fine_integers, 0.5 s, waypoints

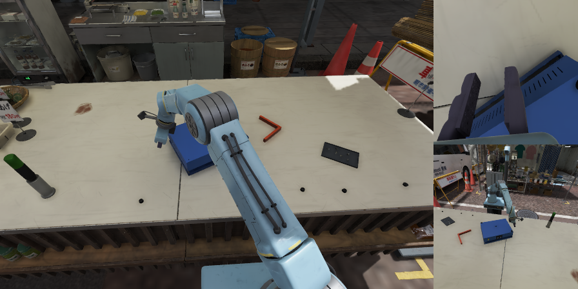R 646 375 102, 2 33 -94, 100 -5 1, 28. Base. Camera 20 180 705, 69 -4 -72, -6 -100 0
64565,37460,10167,-20972,-19886,-3677,2818,0,0,0

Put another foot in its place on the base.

53963,41056,8351,-14974,-25263,-1782,2817,-1,9,0
